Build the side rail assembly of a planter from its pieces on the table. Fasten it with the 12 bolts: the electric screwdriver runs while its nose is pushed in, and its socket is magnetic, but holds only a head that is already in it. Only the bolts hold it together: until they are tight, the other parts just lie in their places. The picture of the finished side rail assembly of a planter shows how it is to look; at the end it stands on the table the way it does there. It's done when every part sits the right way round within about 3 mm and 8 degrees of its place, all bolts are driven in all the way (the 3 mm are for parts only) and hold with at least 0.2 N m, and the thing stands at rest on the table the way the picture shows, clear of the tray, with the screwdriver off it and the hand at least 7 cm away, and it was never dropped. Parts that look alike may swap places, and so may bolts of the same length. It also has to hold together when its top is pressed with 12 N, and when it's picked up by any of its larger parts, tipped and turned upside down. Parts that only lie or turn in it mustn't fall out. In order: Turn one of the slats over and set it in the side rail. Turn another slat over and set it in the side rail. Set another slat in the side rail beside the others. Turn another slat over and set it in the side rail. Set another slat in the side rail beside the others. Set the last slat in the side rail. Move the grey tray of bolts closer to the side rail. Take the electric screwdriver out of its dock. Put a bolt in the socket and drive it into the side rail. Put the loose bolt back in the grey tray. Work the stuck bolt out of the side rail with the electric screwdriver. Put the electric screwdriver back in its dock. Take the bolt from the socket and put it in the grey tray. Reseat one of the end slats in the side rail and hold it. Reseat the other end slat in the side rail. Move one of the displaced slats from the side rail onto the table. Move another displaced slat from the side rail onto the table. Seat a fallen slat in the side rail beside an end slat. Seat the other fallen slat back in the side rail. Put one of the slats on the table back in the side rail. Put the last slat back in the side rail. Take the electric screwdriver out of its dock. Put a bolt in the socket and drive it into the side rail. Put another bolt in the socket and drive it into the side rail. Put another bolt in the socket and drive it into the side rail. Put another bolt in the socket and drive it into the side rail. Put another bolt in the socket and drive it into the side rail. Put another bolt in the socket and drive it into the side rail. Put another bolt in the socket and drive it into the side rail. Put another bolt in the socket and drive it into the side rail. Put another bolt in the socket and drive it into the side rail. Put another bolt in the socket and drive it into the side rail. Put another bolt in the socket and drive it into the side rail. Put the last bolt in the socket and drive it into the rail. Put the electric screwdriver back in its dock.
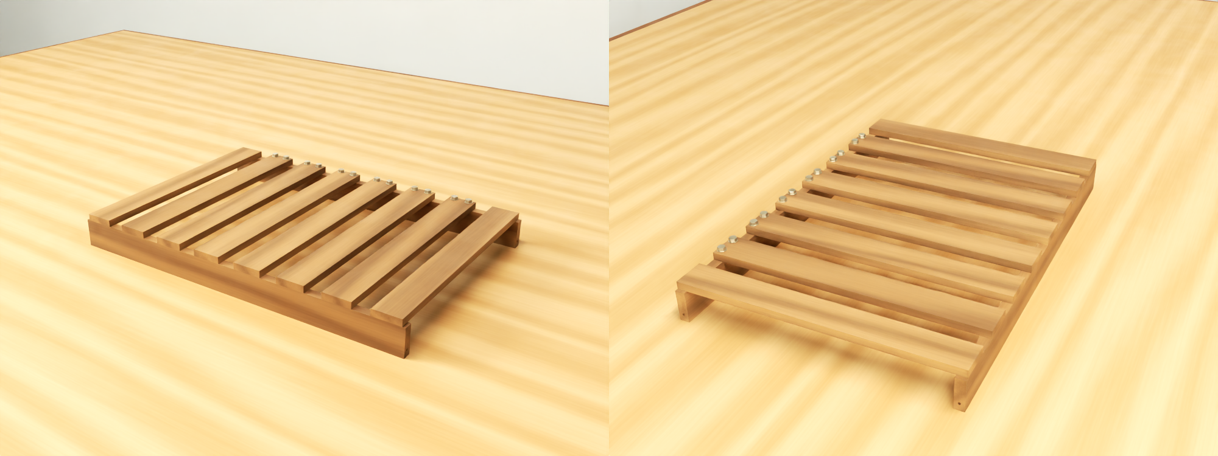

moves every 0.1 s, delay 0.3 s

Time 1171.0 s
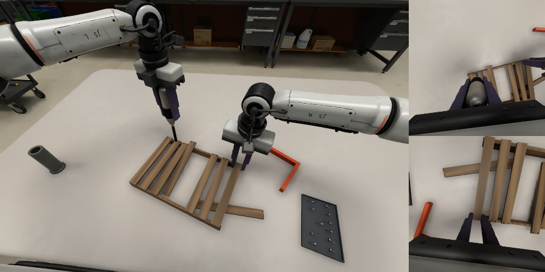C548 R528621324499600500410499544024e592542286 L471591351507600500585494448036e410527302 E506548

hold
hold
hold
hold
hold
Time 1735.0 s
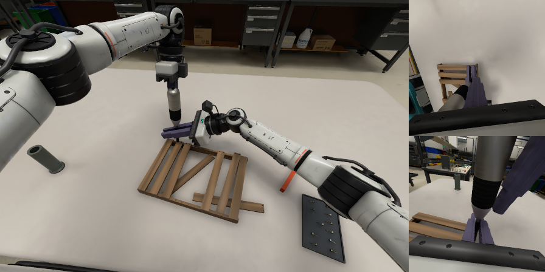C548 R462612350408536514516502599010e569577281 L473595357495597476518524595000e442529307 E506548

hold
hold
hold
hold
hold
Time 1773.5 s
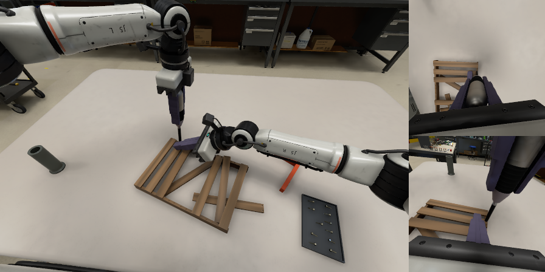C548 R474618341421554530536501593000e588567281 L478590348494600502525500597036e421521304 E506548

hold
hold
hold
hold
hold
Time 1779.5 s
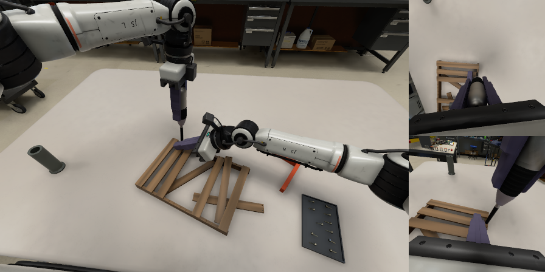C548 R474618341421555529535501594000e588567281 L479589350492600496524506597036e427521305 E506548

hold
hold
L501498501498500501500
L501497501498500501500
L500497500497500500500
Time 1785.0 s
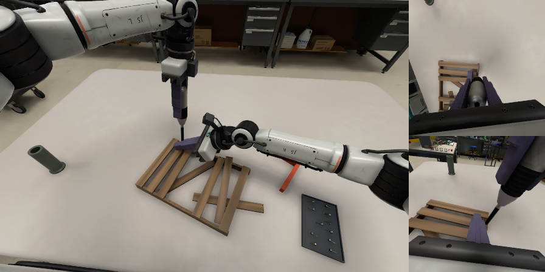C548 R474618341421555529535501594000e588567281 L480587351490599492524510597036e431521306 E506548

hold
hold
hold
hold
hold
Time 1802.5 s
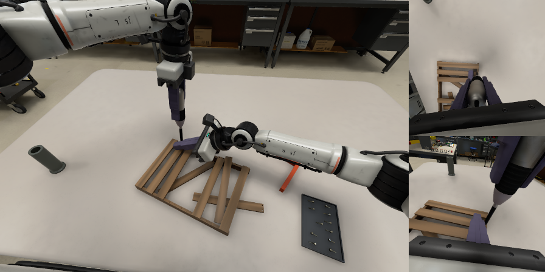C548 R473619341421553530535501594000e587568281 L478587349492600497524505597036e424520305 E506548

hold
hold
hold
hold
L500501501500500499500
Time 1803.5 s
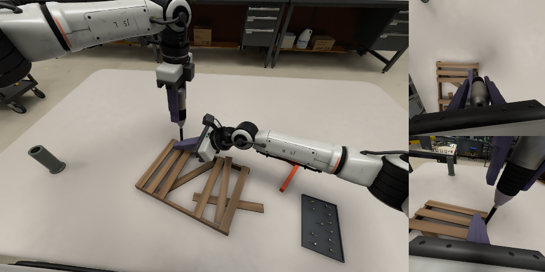C548 R473619341421553530535501594000e587568281 L479589348494600498529504596046e424521305 E506548

hold
hold
L499501502500500500460
L499501502500500500460
L500501501500500500460
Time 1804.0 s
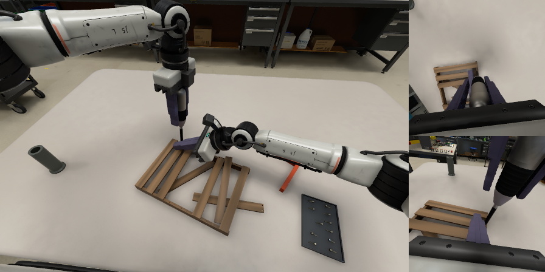C548 R473619341421553530535501594000e587568281 L480591347496600498543503590046e422523305 E506548

L500501501499500500460
hold
hold
L500500501
hold
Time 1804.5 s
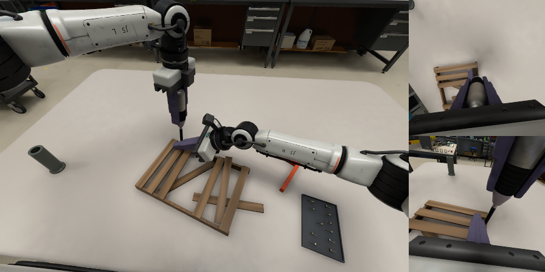C548 R473619341421553529535501594000e587567281 L479591348496600498543504590036e422523305 E506548

hold
hold
hold
hold
hold
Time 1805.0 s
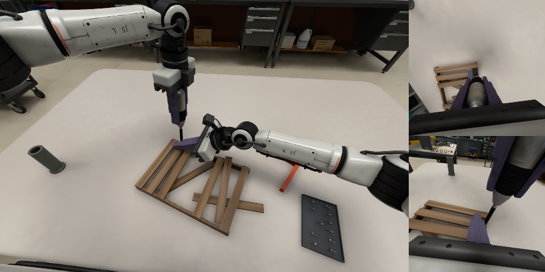C548 R473618341421553530535501594000e587567281 L479591348496600498543504590036e422523305 E506548

hold
hold
hold
hold
L500502501
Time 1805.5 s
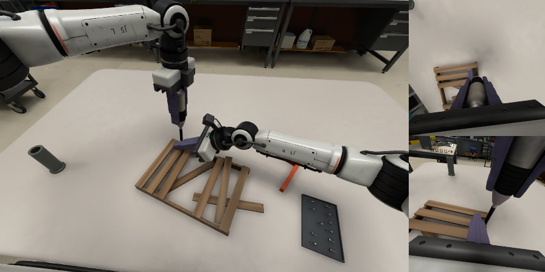C548 R473619341421553530535501594000e587568281 L479591348496600498543503590036e421523305 E506548

L500501500
hold
hold
hold
hold
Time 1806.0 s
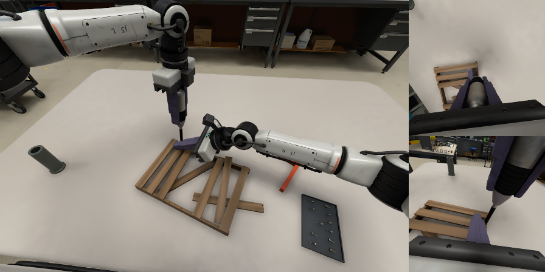C548 R473619341421553530535501594000e587568281 L479591348496600498543503590036e422523305 E506548

hold
hold
L499502501
L500501501
hold
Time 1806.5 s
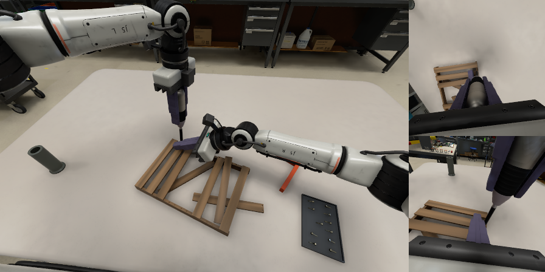C548 R473618341421553530535501594000e587568281 L479591347496600498543504590036e422523305 E506548

hold
hold
hold
hold
hold
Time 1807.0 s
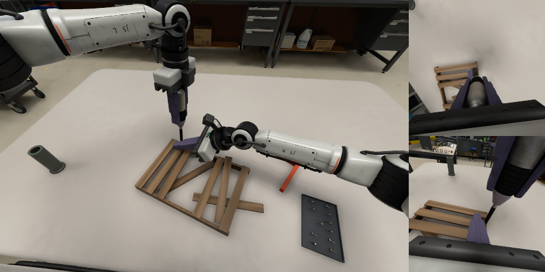C548 R473618341421553530535501594000e587568281 L479591348496600498543504590036e422522305 E506548

L500502501
L500501501
L499502500
L499501501
L500503502
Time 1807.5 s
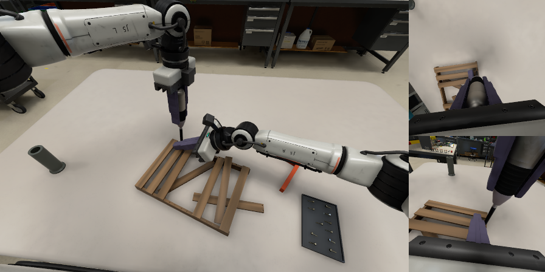C548 R473618341421553530535501594000e587568281 L480591348496600497543504590036e422523305 E506548

L500502501
L499501500
hold
hold
hold
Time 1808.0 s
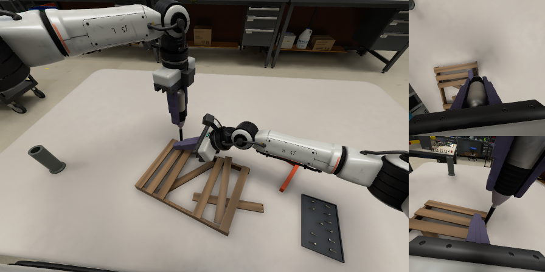C548 R473619341421553530535501594000e587568281 L479591347496600498543504590036e422523305 E506548

hold
hold
hold
hold
hold
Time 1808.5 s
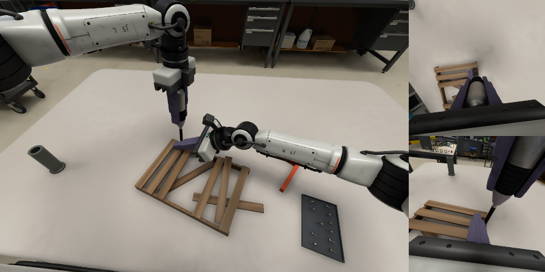C548 R473618341421553530535501594000e587568281 L479591347496600498543504590036e422523305 E506548

hold
hold
hold
hold
hold
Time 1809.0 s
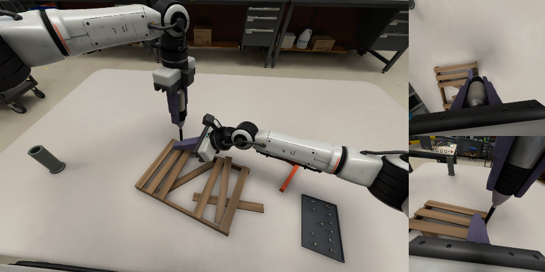C548 R473619341421553530535501594000e587568281 L479590348496600497543504590036e422523305 E506548

hold
hold
hold
hold
hold
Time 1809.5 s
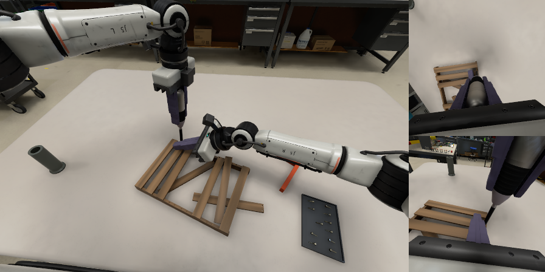C548 R473619341421553530535501594000e587568281 L479591347497600498543503590036e421523305 E506548

L500502501
L500501501
hold
hold
hold
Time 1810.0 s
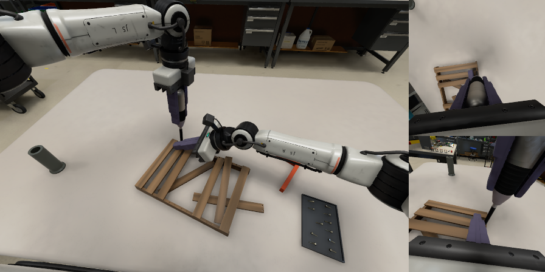C548 R473619341421553530535501594000e587568281 L480591348496600497543504590036e422523305 E506548

hold
hold
L500503501
R503518497 L500502501
R502515497497500496500
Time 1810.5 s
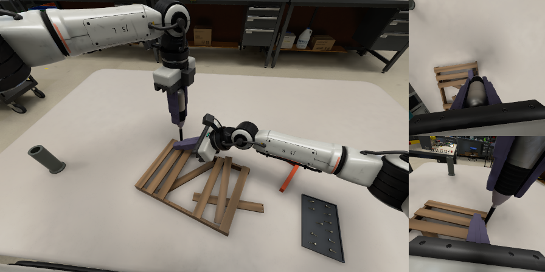C548 R473618341421553530535501594000e587568281 L479590348496600497543504590036e422522305 E506548

R502510498498500497500 L499501501
R501505499499500498500
R500501500500500499500
R500498498500501501500
R500498494500503502500
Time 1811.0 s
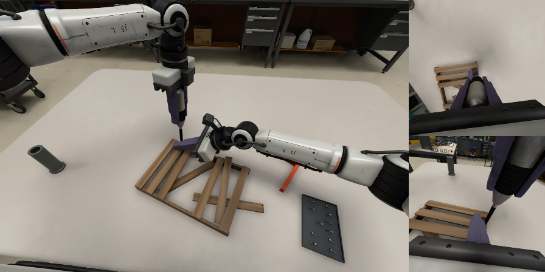C548 R473618341421554529536501593000e588567281 L479590348496600497543504590036e422522305 E506548

R501498491501504502500e508499497
R502500488501503502500
R502499488500503502500
R501501490500503502500
R500502493501503501500
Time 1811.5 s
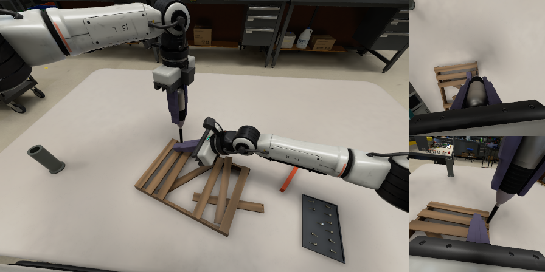C548 R474618338421552533539501592000e590567280 L480590347496600497543505590036e422522304 E506548

R501506497
R501508499
R501510500499500500500
R501514500
R501517500e498502501
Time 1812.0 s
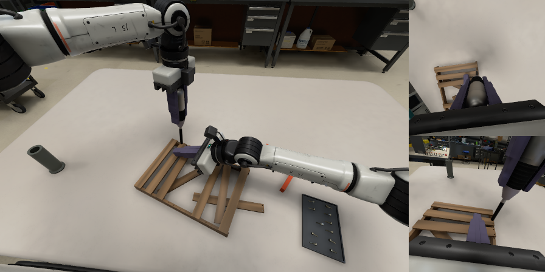C548 R474618334421549537543501590000e592573275 L479590347496600497543505590036e422522304 E506548

R502521498
R503523498
R504525498
hold
hold
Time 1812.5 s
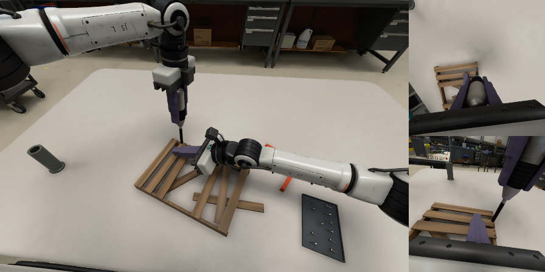C548 R473618335420546538543501590000e592573276 L479590348496600498543504590036e422522305 E506548

hold
hold
hold
hold
L500503501
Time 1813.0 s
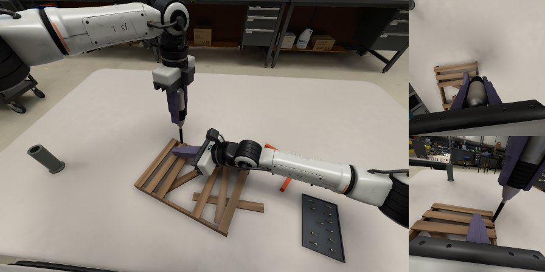C548 R473618335419545538543501590000e592573275 L479590348496600498543503590036e422522305 E506548

L500502501
R505526498
L500503501
L500502501
L500502500
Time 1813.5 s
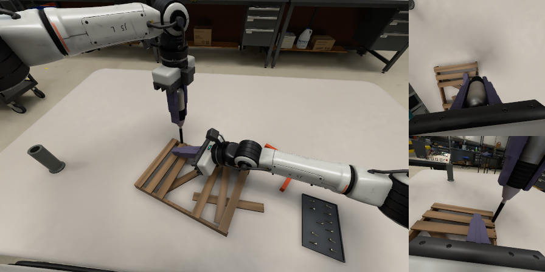C548 R473618335419544538543501590000e592574275 L479590348496600498543504590036e422522305 E506548

hold
hold
hold
L500503501
L500501501
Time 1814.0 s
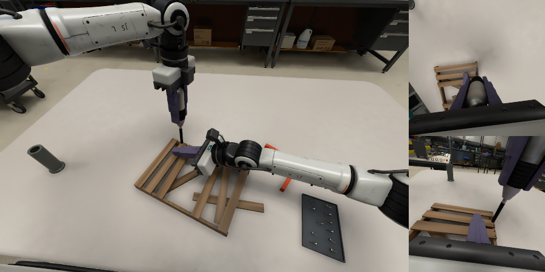C548 R473618335419544538543501590000e592574275 L479590348496600497543504590036e422522305 E506548

hold
hold
hold
L499501501
L499501500501500500500
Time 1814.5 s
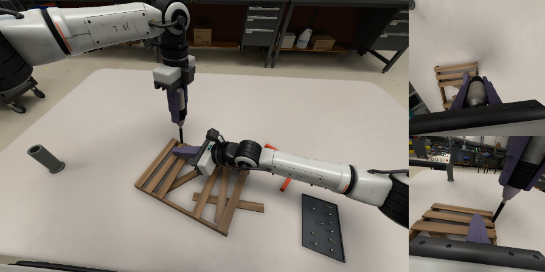C548 R473618335419544538543501590000e592574275 L480590348496600497543505590036e423522305 E506548

L499501499502501500500
L499501499502500499500
L499501499503500499500e492495497
L499501499503500499500
L499501500
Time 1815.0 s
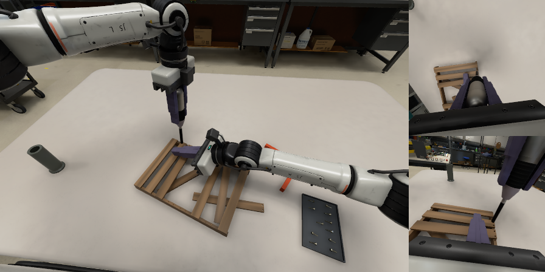C548 R473618335419544538543501590000e592574275 L479590347497600499543502590036e421522305 E506548

hold
L499501499503500499500
hold
hold
hold
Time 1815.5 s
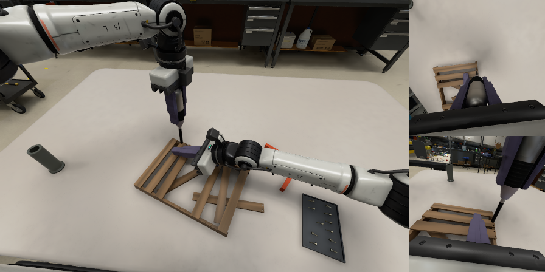C548 R473618335419544538543501590000e592573275 L479589347497600500543501590036e419521304 E506548

hold
hold
L500501500
L500502500
L500501500
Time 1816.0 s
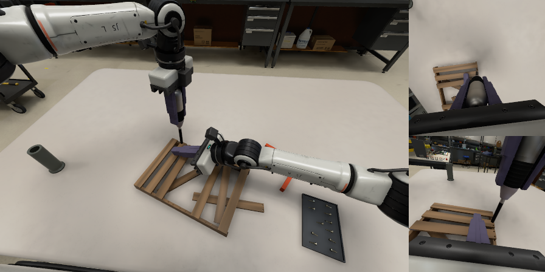C548 R473618335419545538543501590000e592573276 L479590347498600501543500590036e418521304 E506548

hold
hold
hold
hold
hold
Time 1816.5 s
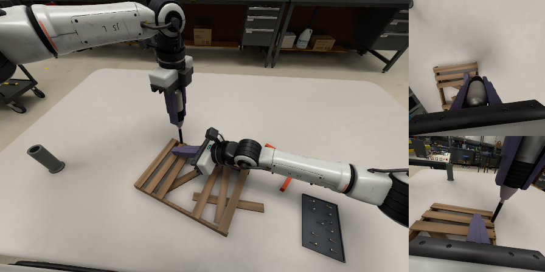C548 R473618335420546538543501590000e592573275 L479589346498600501543500590036e419521304 E506548

L500501500
hold
hold
hold
L500503499
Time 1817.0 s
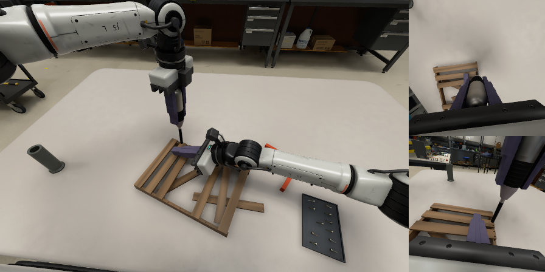C548 R473618335419544538543501590000e592573275 L479589346498600501543500590036e419521304 E506548

L500501499503500499500
L500501499
L499502498504500498500
L499501497505500498500
L499501498504501498500
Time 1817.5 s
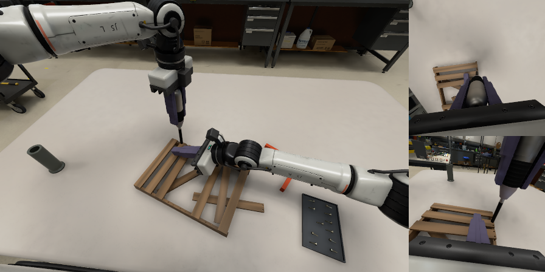C548 R473618335419544538543501590000e592573275 L479589346498600501543500590036e418521303 E506548

L500502498505501498500
L500501498505500498500
hold
hold
hold
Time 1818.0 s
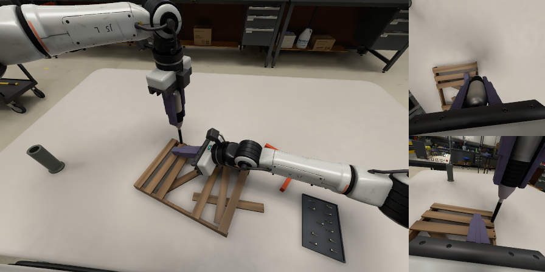C548 R473618335419544538543501590000e592573275 L478589345499600503543497590036e416520303 E506548

hold
hold
hold
hold
hold
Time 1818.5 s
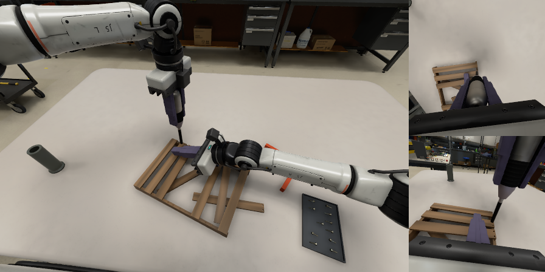C548 R473618335419544538543501590000e592573275 L478589345499600504543497590036e416520303 E506548

hold
hold
hold
hold
hold
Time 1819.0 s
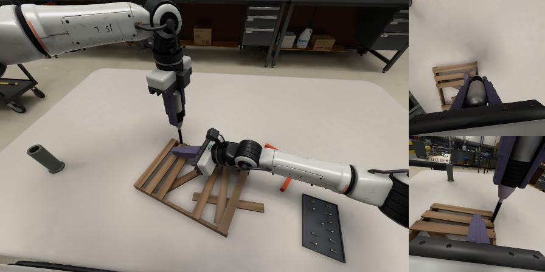C548 R473618335419544538543501590000e592573275 L478589345499600503543498590036e416520303 E506548

L500502499
L500503499
L500502499
hold
L499502499
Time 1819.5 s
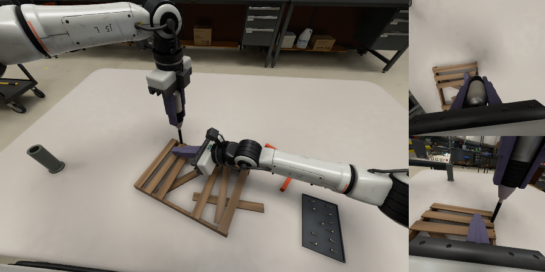C548 R473618335419544538543501590000e592573275 L478589345499600503543497590036e416520303 E506548

L499502498505500498500
L499502497506500498500
L499502497507500498500
L498502497507500497500
L498502496507501497500
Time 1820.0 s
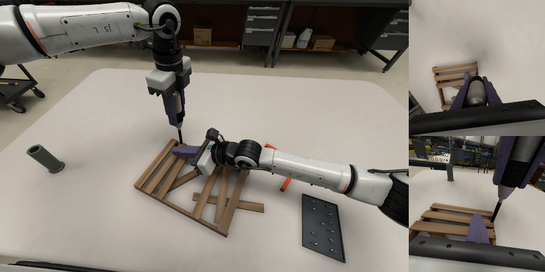C548 R473618335419544538543501590000e592573275 L478589345499600504543497590036e415520302 E506548

L498502496507501497500
L499503497507500498500
L499503497507500498500
hold
hold
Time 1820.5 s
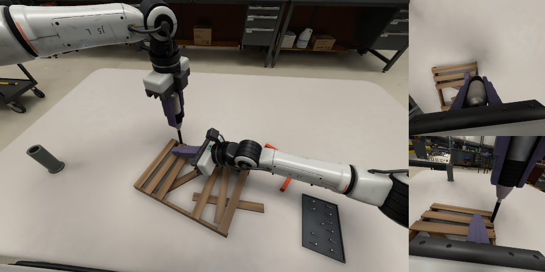C548 R472618335419544538543501590000e592573275 L478589344501600506543494590036e413520301 E506548

hold
hold
hold
hold
hold
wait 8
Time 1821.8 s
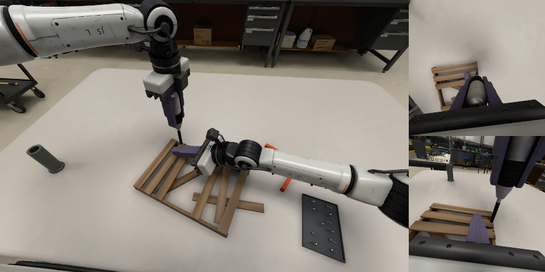C548 R472618335419544538543501590000e592573275 L478589344500600507543494590036e412520301 E506548

hold
hold
hold
hold
L499502499
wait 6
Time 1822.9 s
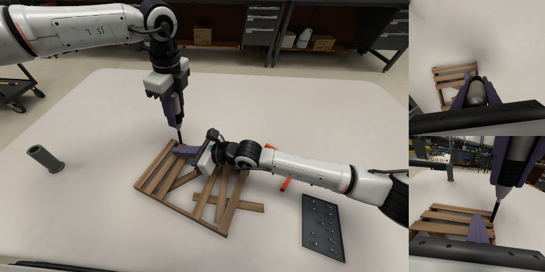C548 R472618335419544538543501590000e592573275 L478589344500600506543494590036e413520301 E506548

hold
hold
hold
hold
hold
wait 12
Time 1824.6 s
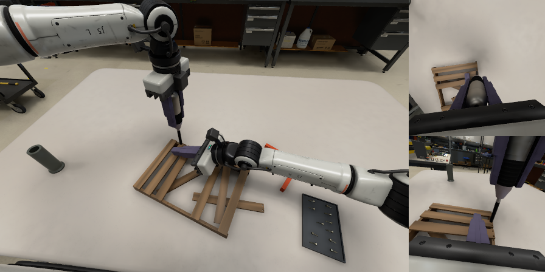C548 R472618335419544538543501590000e592573275 L478589344500600506543494590036e413520301 E506548

hold
hold
hold
hold
hold
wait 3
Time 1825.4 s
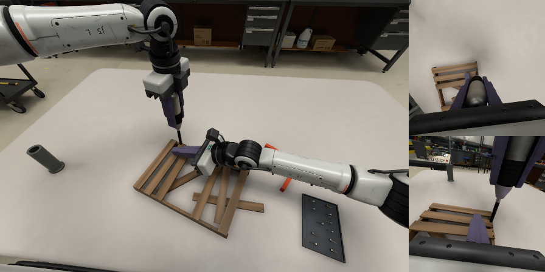C548 R472618335419544538543501590000e592573275 L478589344500600506543494590036e413520301 E506548

hold
hold
hold
hold
hold
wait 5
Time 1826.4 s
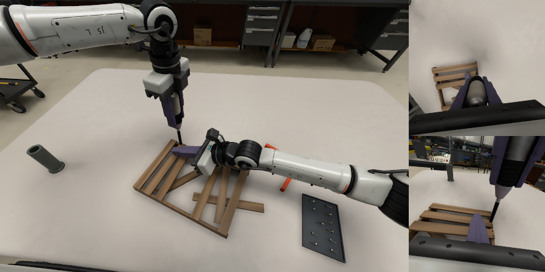C548 R472618335419544538543501590000e592573275 L478589343500600506543495590036e413520301 E506548

L500503500506500498500
L500503501
L501503502505500498500
L501502503504500499500
L501502503503500499500
L501503503503500499500
L501503503502501500500
